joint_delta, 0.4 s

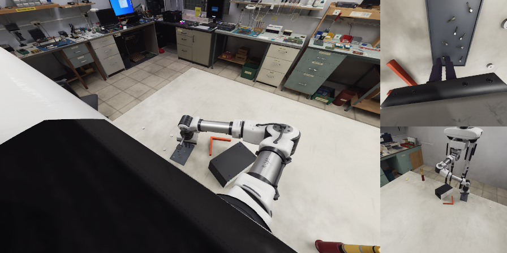R joints 15 85 -110 115 -108 74 -97, 567 294 37, 8 3 -100, -38 93 0, 10. Torso joints 684. Base. Head 35 50. Camera 233 44 711, 53 37 -77, 57 -82 0

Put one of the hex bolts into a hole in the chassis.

R504489494505486502505500 T499 E499500
